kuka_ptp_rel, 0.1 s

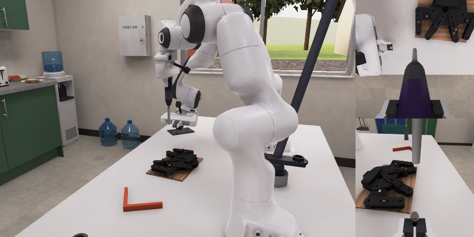R joints -10 26 3 134 78 79 19, 506 -231 123, 0 97 -22, 100 1 3, 3. L joints 38 22 13 86 -5 73 51, 507 -142 356, 0 0 -100, 0 100 0, 34. Camera 18 1080 545, 33 -91 -26, -94 -34 -1

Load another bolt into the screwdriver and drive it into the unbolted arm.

R: PTP_REL {A1 0.27, A2 0.20, A3 0.64, A4 0.17, A5 1.20, A6 0.03, A7 -0.14}
R: GRIP(0.0)
L: PTP_REL {A1 0.52, A2 1.15, A3 0.07, A4 -1.72, A5 -0.26, A6 0.60, A7 0.49}
L: GRIP(23.9)
